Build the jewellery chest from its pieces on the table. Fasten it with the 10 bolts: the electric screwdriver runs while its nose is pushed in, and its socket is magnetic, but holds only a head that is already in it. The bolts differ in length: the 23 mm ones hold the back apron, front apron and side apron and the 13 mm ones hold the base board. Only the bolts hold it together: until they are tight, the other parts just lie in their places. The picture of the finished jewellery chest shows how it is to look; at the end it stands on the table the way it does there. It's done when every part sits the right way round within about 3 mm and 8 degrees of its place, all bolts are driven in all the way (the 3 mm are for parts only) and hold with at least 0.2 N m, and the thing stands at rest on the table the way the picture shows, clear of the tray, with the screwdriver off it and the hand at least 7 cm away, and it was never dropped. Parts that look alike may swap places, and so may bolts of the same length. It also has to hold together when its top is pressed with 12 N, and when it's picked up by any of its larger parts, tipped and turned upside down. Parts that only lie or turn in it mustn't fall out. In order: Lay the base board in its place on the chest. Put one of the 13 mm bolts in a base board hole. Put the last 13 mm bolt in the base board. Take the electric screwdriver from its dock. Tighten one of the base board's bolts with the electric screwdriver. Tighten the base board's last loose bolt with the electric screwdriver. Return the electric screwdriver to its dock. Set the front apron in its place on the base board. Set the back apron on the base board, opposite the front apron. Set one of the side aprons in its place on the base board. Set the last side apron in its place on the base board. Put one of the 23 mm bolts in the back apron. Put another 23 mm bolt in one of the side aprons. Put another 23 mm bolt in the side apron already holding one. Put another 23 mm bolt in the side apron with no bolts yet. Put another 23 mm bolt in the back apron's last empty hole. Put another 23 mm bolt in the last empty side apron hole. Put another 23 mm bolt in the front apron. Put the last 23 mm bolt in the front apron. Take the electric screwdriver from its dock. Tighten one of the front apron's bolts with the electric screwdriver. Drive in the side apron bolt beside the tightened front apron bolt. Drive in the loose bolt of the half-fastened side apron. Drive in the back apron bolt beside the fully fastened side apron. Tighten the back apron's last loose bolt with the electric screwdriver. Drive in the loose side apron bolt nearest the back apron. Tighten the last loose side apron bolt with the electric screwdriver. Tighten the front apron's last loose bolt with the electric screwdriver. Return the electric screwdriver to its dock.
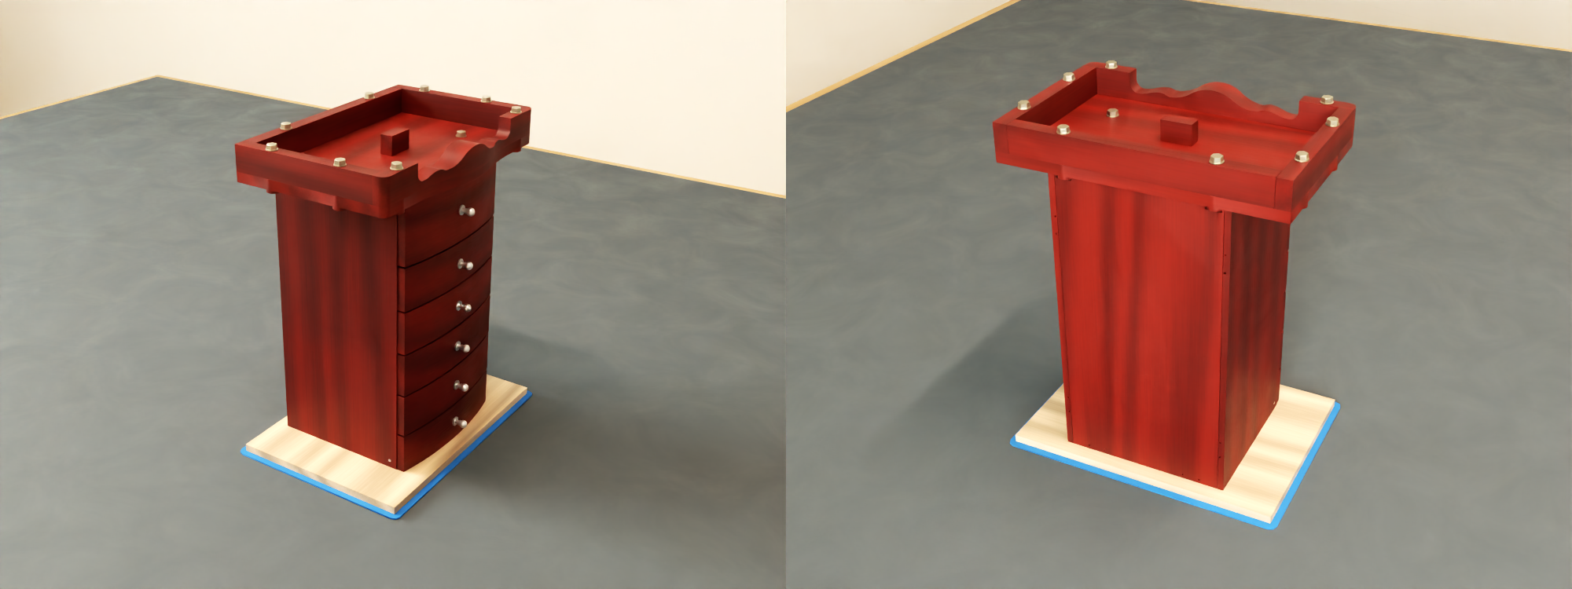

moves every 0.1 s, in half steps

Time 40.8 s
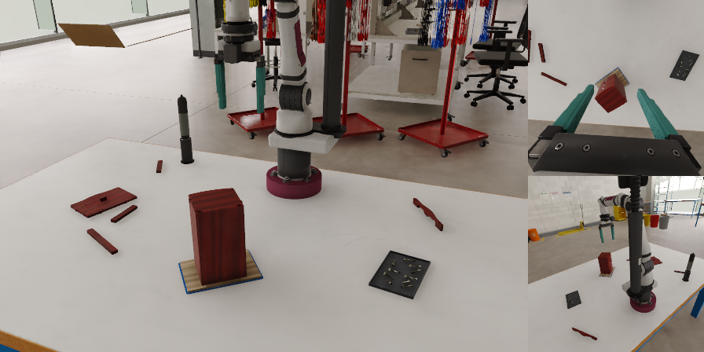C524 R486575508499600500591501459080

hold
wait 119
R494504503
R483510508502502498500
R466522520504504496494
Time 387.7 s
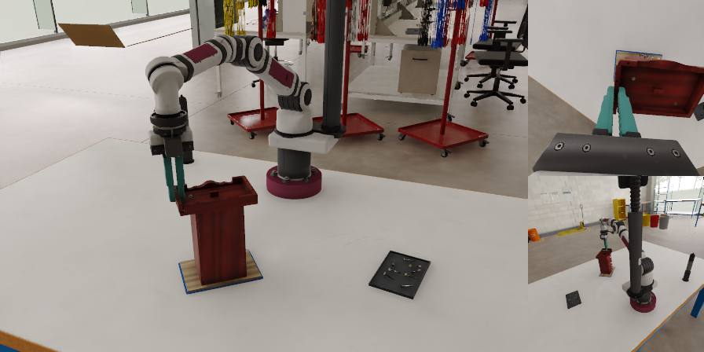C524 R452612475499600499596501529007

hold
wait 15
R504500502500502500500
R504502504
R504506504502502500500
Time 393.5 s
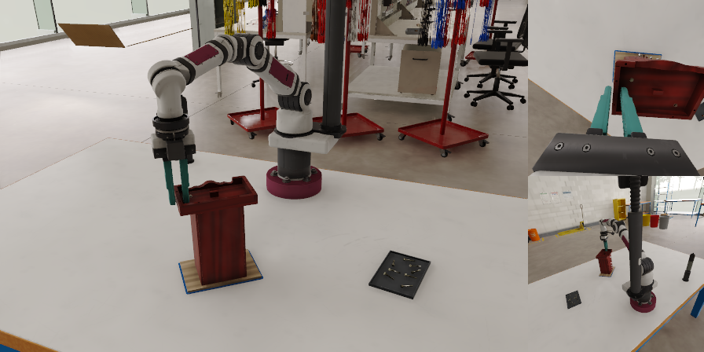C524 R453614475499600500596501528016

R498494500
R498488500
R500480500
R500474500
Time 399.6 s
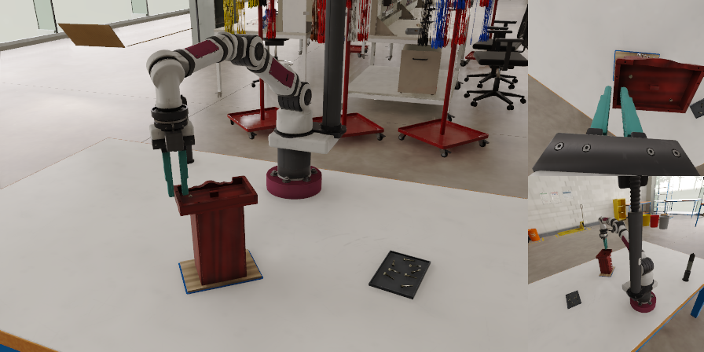C524 R453609475499600500596501528016

R500502496
hold
hold
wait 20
R500504502
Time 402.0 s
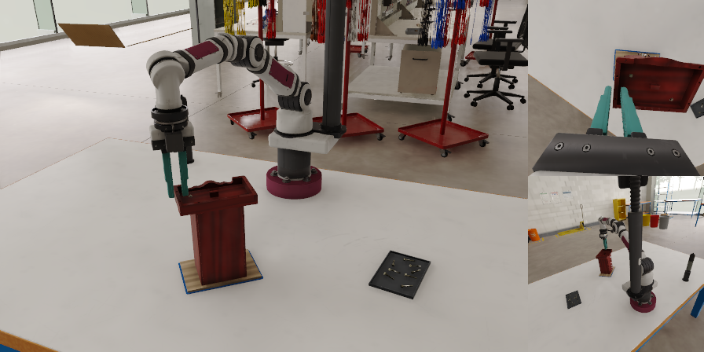C524 R453609475499600500596501528016

R500510504
R500516504
R500516504
R498514502
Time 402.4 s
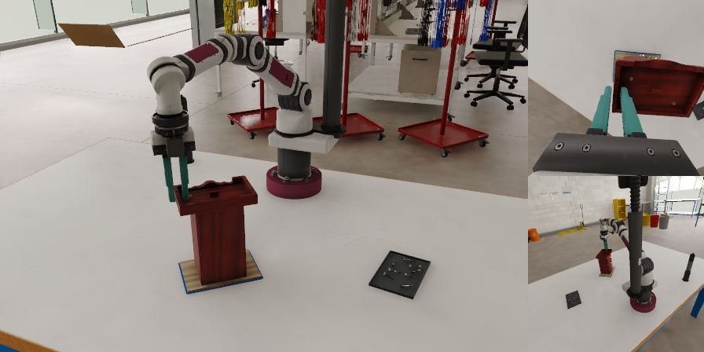C524 R453612475499600500596501528016

R498508500
hold
hold
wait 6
R500500500500500500484
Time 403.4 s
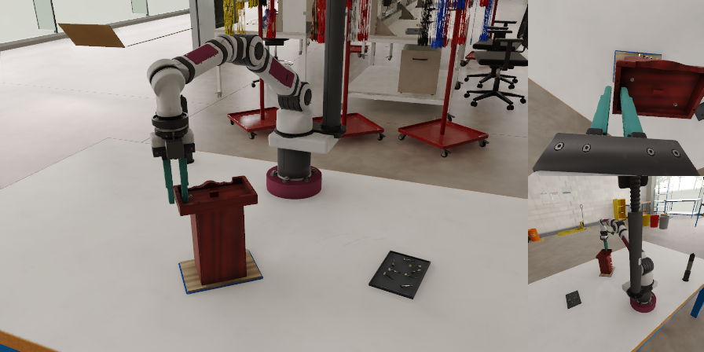C524 R453613475499600500596501528016

hold
hold
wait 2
R500498500
R500494500
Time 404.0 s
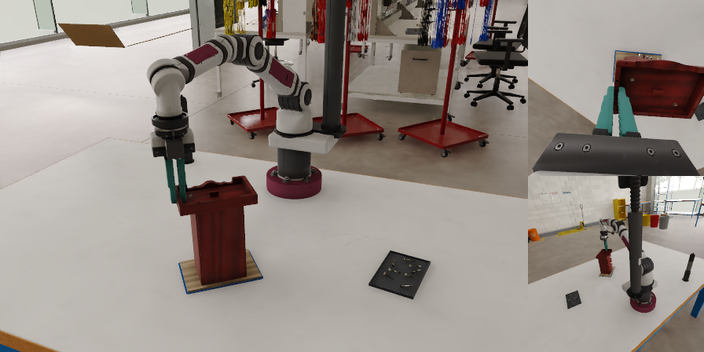C524 R453613475499600500596501528007

R500482498
R498468496500502500500
R498462496500512500500
R498462498500526500500
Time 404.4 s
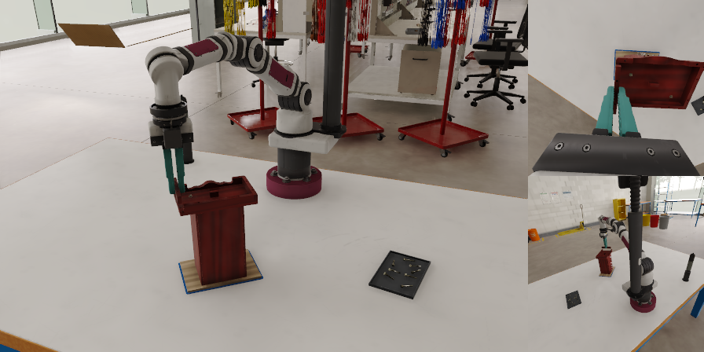C524 R453607475499600500597501522007

R498470498500542498500
R498480500500560498500
R500488500500572498500
R500492500498576500500
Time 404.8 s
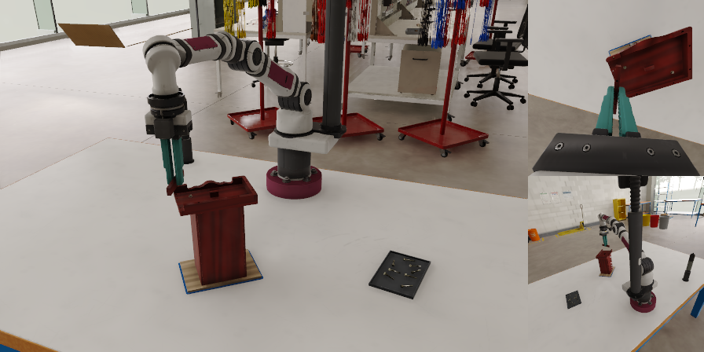C524 R453603474500600500599500486007

R500494498498576500500
R500494500498576498500
R500494500500576498500
R500496500500576498500
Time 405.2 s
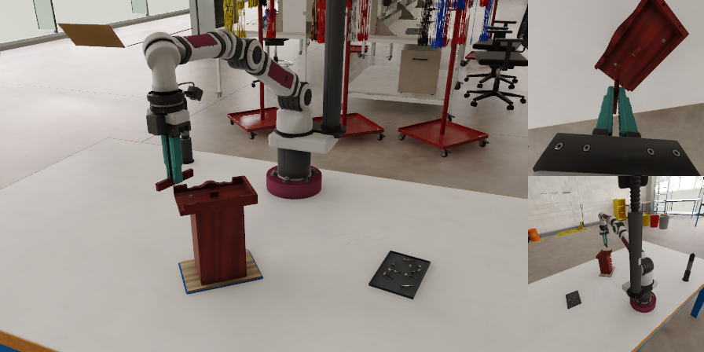C524 R453601474500600499577499437007

R500498498500576498500
R498500498500576498500
R498502500500576500500
R500504500500576500500
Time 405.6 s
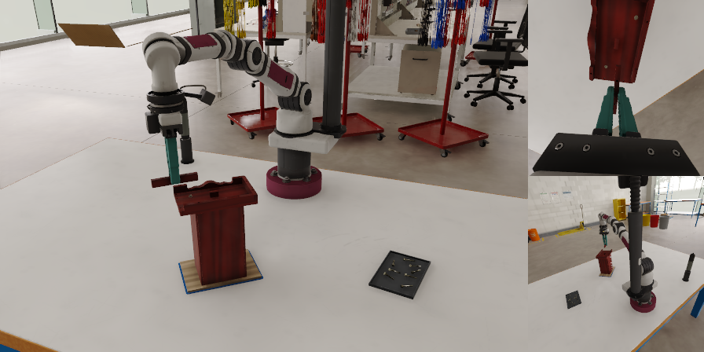C524 R452601474500600499527499404007

R500502500500576500500
R500504498500576500500
R498506498502576500500
R498508498502576498500
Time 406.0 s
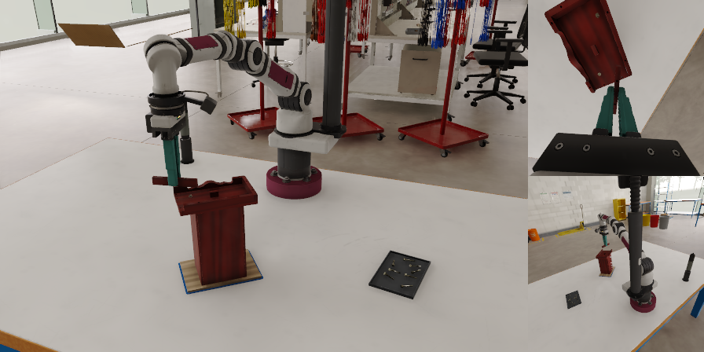C524 R452602473500600500473500404007

R498508500500576498500
R498508500500574500500
R498506500500574500500
R500508498500570500500
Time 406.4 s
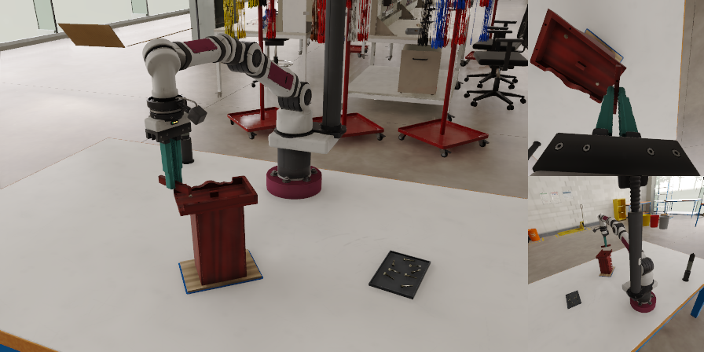C524 R451604473500600500433500426007

R500508498500564500500
R498506498500558500500
R498508500500550500500
R500512502500538500500
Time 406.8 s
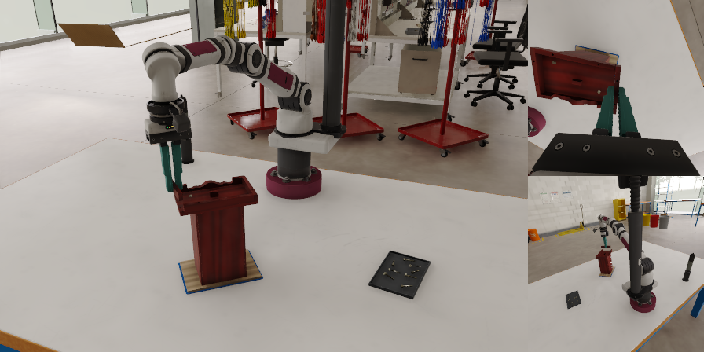C524 R451606473501600500407500463007

R502520502500524500500
R504526504500514500500
R504528504
R502520504
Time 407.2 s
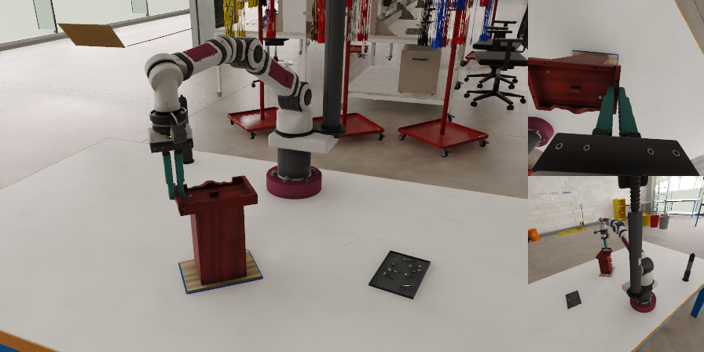C524 R451611474501600500404501471007

R502512502
hold
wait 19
R500500502500502500500
R502500504500504502500
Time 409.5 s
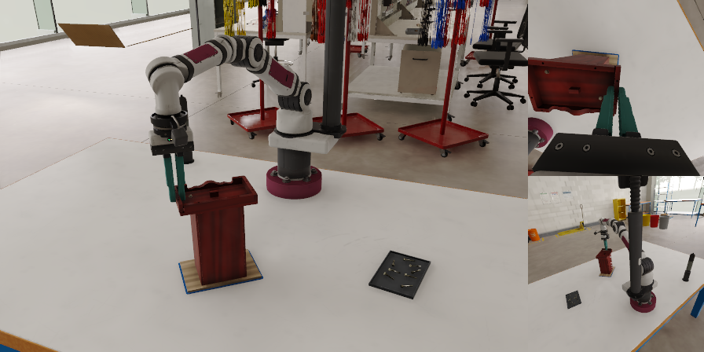C524 R452612475501600500404501471007

R503502506
R502504502
R500506500
R500506500
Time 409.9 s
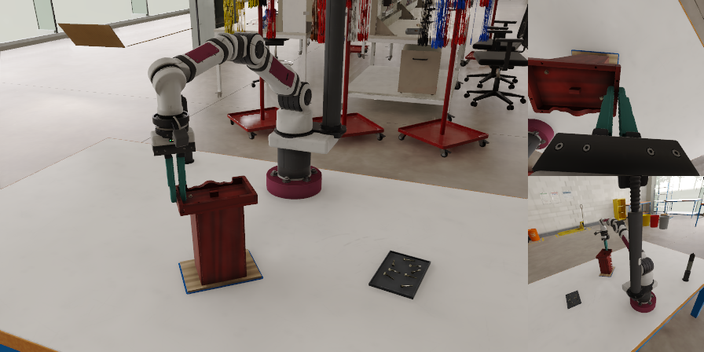C524 R452613475500600500404500473007

R500504500
R500504500
hold
R500502498
R500502496
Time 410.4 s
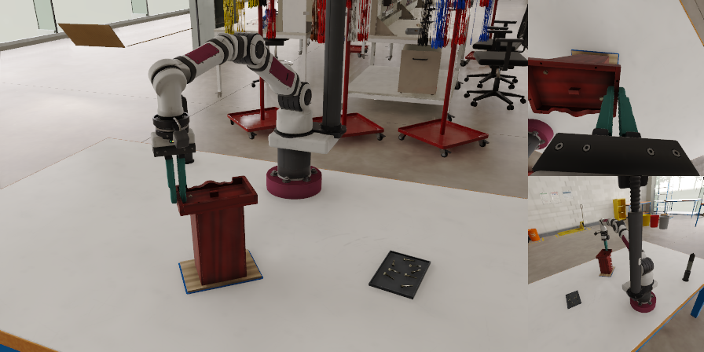C524 R452613475500600500404500473007

hold
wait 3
R500504498
hold
hold
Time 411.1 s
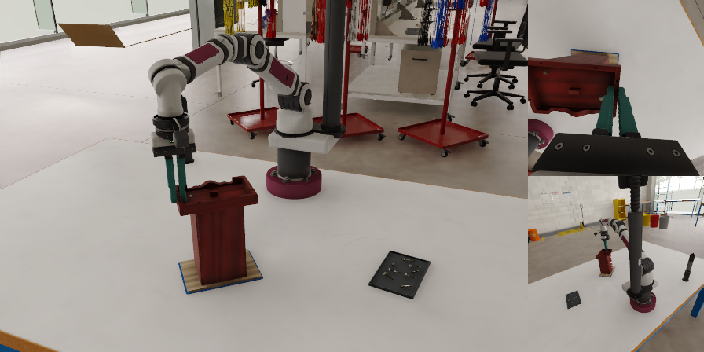C524 R452613475500600500404500473007

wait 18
R500504498500500500514
R500504498500500500509
hold
hold
R500498500
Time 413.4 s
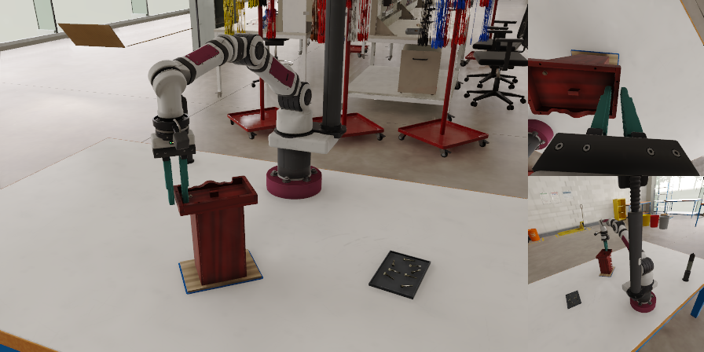C524 R452614475500600500404500473016

R500492500
R500486500
R500478500
R500472500
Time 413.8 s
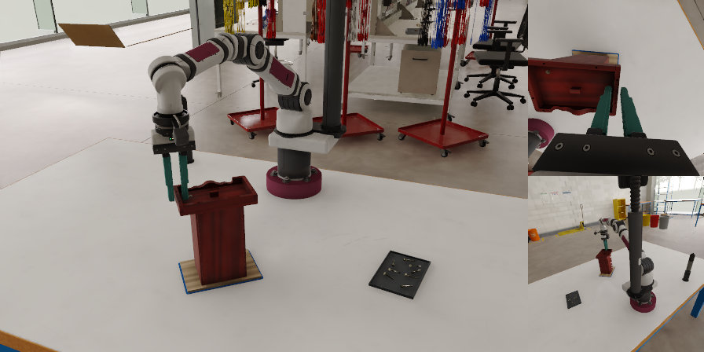C524 R452611475500600500404500473016

R500474500
R500484500
R500492500
hold
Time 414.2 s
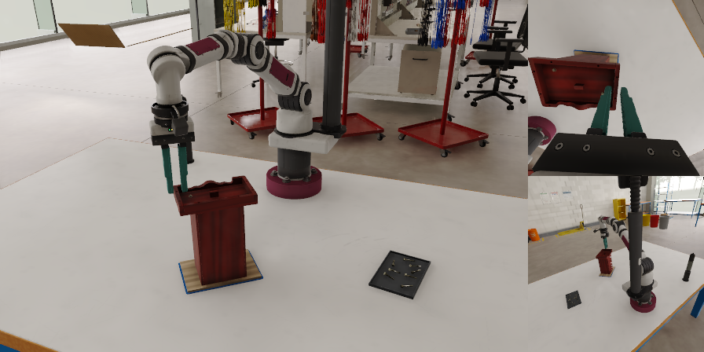C524 R452607475500600500404500473016

hold
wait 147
R504492498500498500500
R508484497498494500500
R525478491498480498500
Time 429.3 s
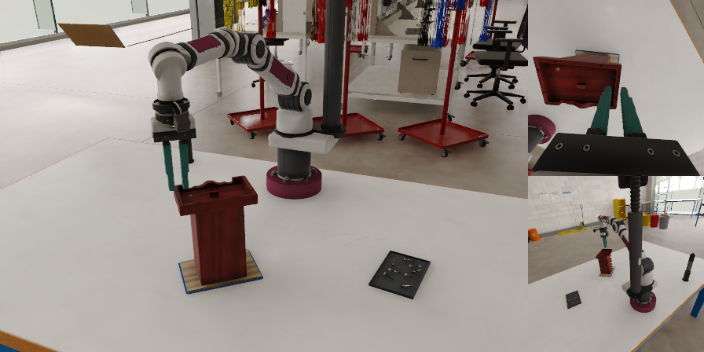C524 R453605475500600499405500470016

R548476485498460498503
R569482478498442500500
R584490473496432500500
R592496472496428498500
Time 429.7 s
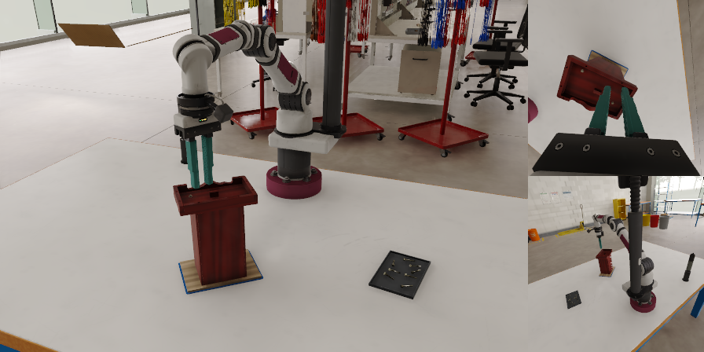C524 R468602470501600498425499434019

R591498474496426498495
R589502476494424499500
R589508478494424499500
R587514481494424499500
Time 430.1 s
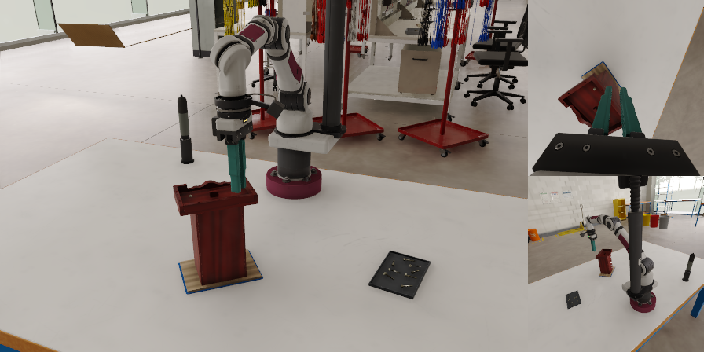C524 R487603465502600495470496405014

R586520485496424500500
R583526491496424502500
R581532495496426502500
R580536501498426502503
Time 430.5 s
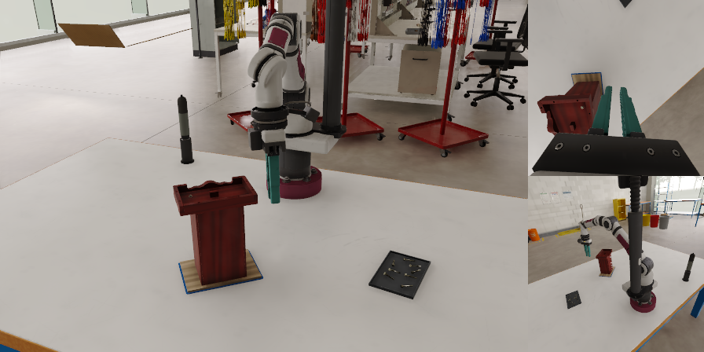C524 R504609463504600494523493403014

R578542505498424502500
R578544509498424502496
R575546510498426502500
R575550510498426504500
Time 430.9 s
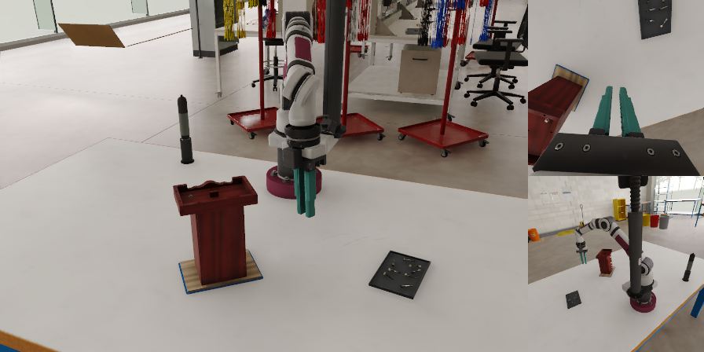C524 R520618465504600495570494429012

R575552512496424504500
R577552515496424504500
R579554515496424502500
R579556515496426502500
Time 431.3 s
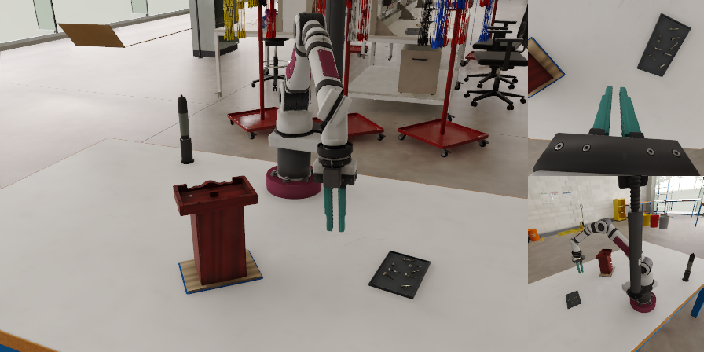C524 R536629468504600494597494475012

R577556515496426504503
R575556516494426503500
R575556516494424501500
R575556516494426501495
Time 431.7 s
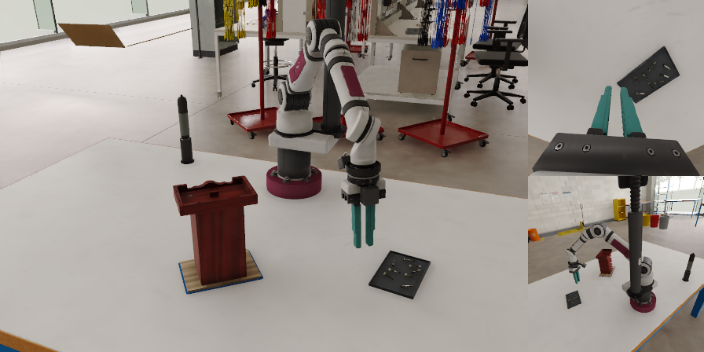C524 R551641472505600493596497529015

R572558518492430501500
R559558515492444501500
R541558511494460501500
R524546505498476500500
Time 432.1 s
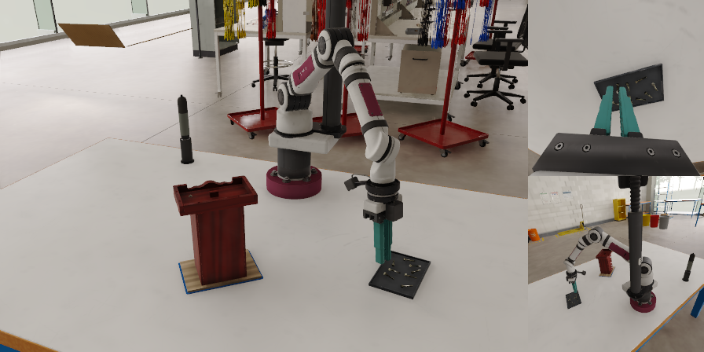C524 R562653475506599491579501561010

R508532501
R502516500
R500506500
hold
hold
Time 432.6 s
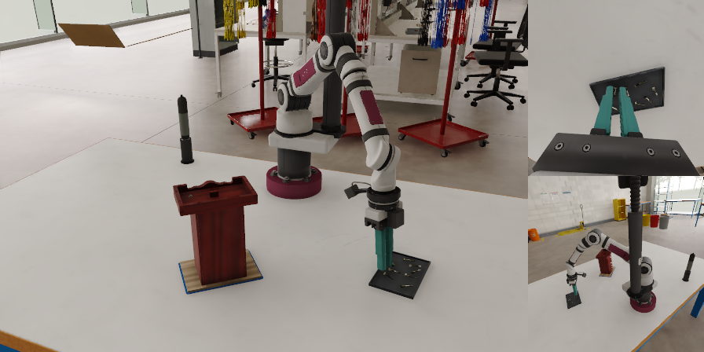C524 R563656475507599491578500563010

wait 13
R500502500
R500508500498502500500
R500516500498506500500
R500522502500506500500
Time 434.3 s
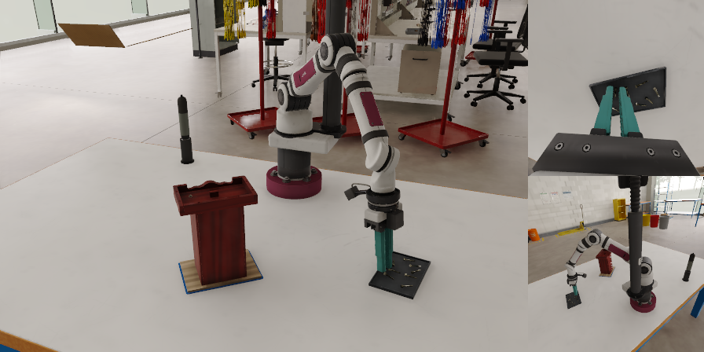C524 R563658475507599490579501561010

R500522502500504500500
R500514500500502500500
R500508500
hold
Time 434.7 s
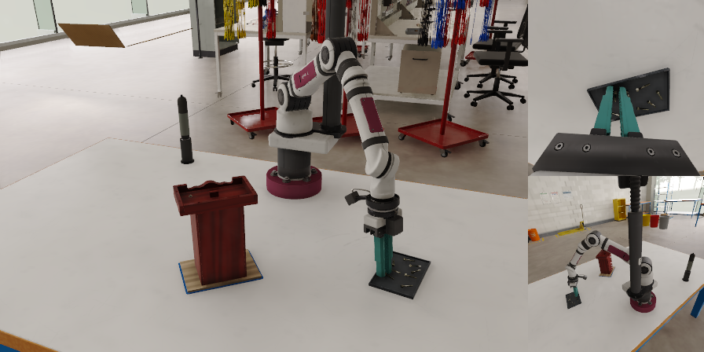C524 R563661475507599490580501559010

hold
R500504500500500500490
hold
hold
hold
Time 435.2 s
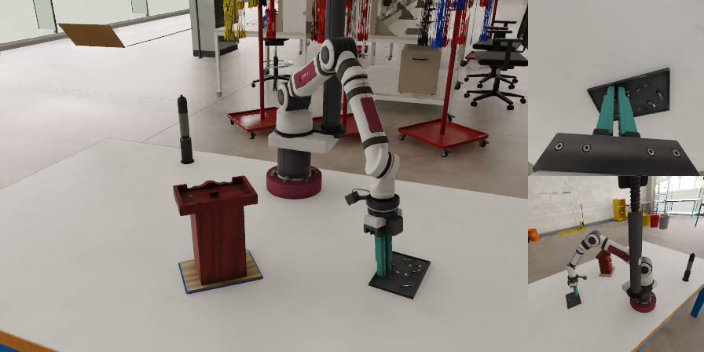C524 R563661475507599490580501559006

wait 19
R500502500
R500496500
R498486500500500502500
R490470499502498504500
R478456496503496508500
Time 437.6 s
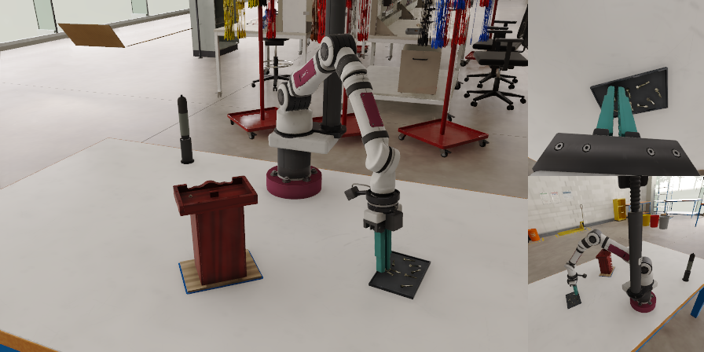C524 R562658475506599490580502560006

R459448491506492515500
R443444488507488523500
R435446489509486527500
R437452487507486527500
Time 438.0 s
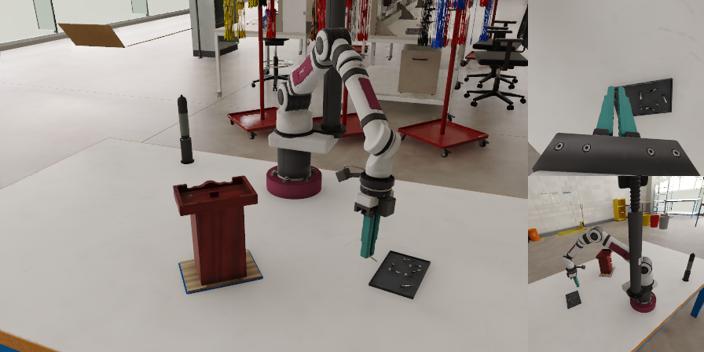C524 R550645473491599495574510567006

R451466490506490521500
R468478494504494515500
R484490496
hold
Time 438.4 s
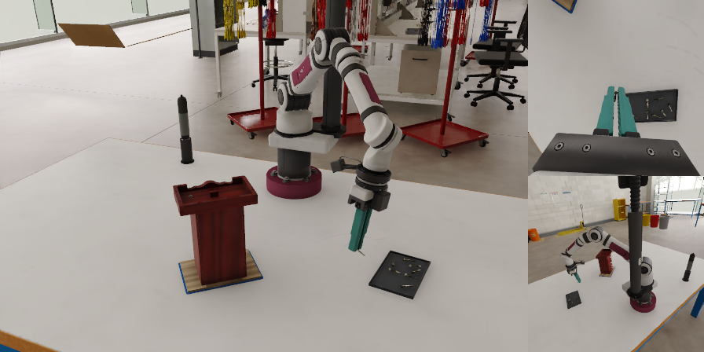C524 R545641471483598497570514570006

hold
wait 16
R498498500
R488492499502498504500
R474484495503494510500
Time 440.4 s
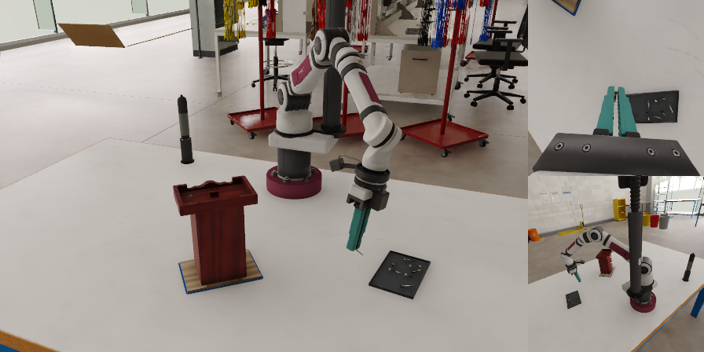C524 R543640471481598497569515571006

R451466490506490521500
R427448488509486531500
R411434486510484539500
R403430483511484544500
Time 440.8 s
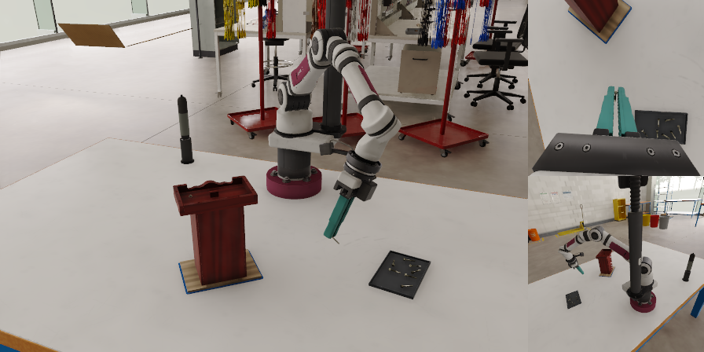C524 R528630468461592499557525578006

R399428483513484546500
R397428482515484546500
R397428484517484548500
R397430488519486550500
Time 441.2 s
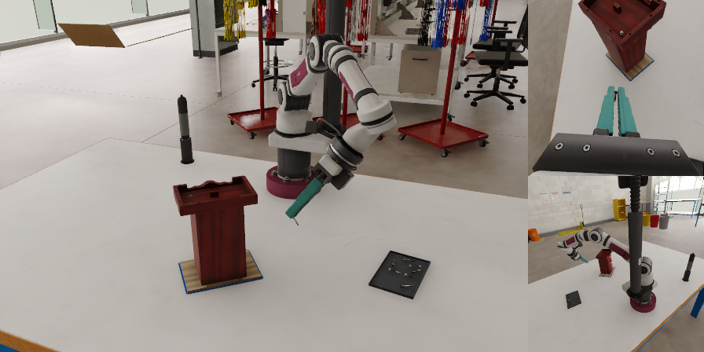C524 R507615465435576503540531587006

R394434492522486551500
R394438494524488551500
R394442498526492551500
R395450504527494549500
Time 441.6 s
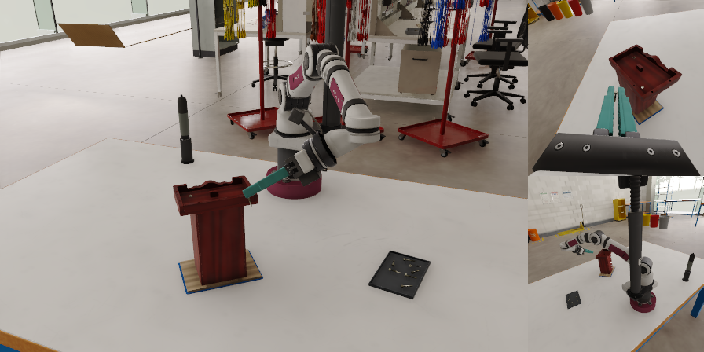C524 R486603464413549508524526594006

R400460509530498542500
R408470514532502534500
R422484517531504528500
R438494517528506519500
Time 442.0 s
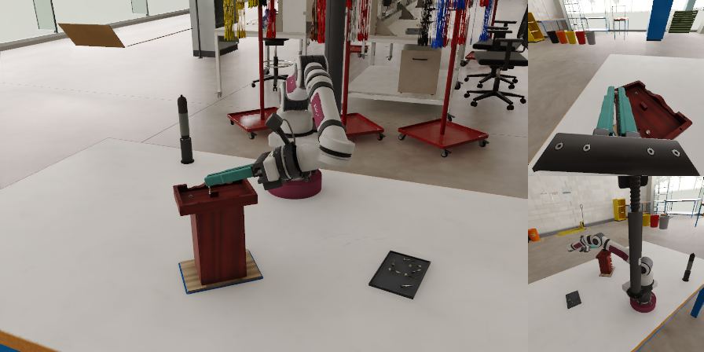C524 R468598467405527517521511597006

R458506513521506512500
R475518507511504507500
R490522503
R498518502
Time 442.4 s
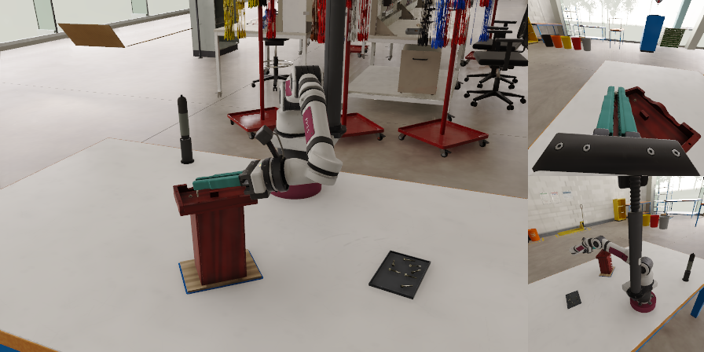C524 R464601468405521522523504597006

R500510500
R500504500
hold
hold
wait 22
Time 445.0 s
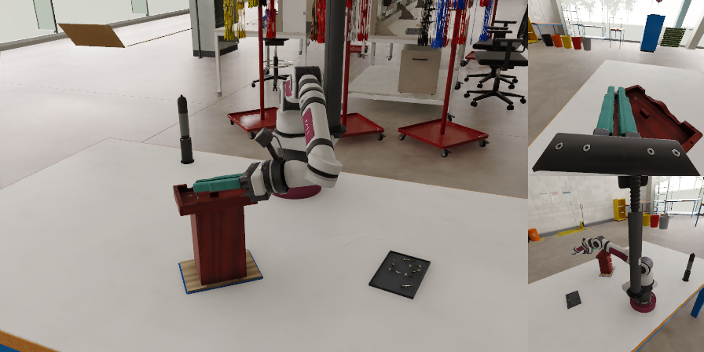C524 R464602469405521522523504597006

R502502498
R502506498
R502512500
R500512500
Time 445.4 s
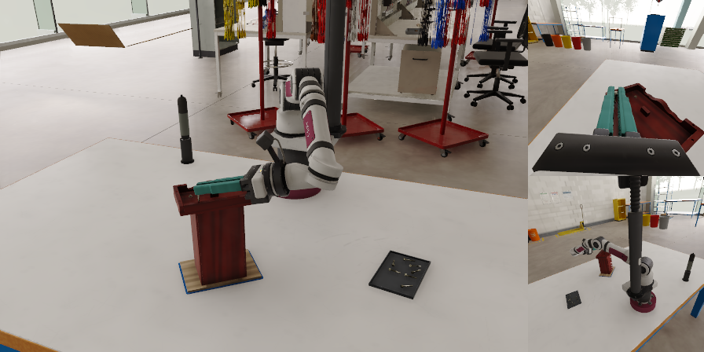C524 R464603468405521522523504597006

R500510500
hold
R500502500
hold
